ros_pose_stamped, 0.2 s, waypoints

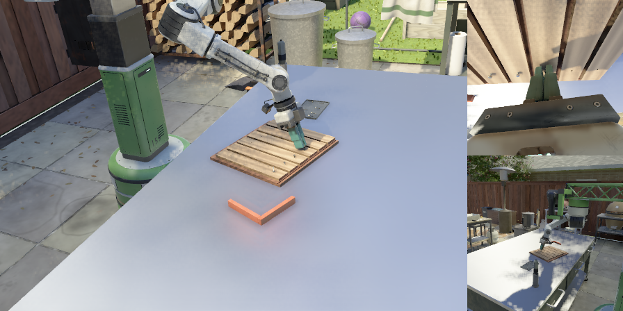R 759 -244 801, 34 -5 -94, 11 99 -2, 6. Base. Camera 1254 -1514 1559, -44 75 -50, 89 45 -10
pose: {position: {x: 0.7594, y: -0.2440, z: 0.8012}, orientation: {x: 0.052, y: 0.983, z: -0.017, w: 0.173}}
gripper: {position: 0.0060}
base: {forward: 0.0000, left: 0.0000, turn_left: 0.000}

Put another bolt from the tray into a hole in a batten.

pose: {position: {x: 0.7599, y: -0.2444, z: 0.7998}, orientation: {x: 0.052, y: 0.984, z: -0.017, w: 0.172}}
gripper: {position: 0.0036}
